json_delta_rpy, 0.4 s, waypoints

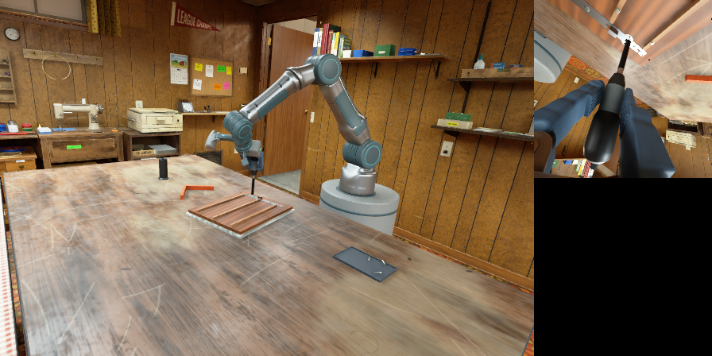R 453 -235 914, -58 -40 -71, 57 -82 0, 30. Base. Camera 1193 682 1213, -64 -71 -28, -75 66 7

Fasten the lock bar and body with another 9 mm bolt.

{"arm": {"position": {"x": -0.7, "y": -0.5, "z": -3.2}, "rotation": {"roll": 0.1, "pitch": 0.1, "yaw": 0.0}, "grip": 0.24}}
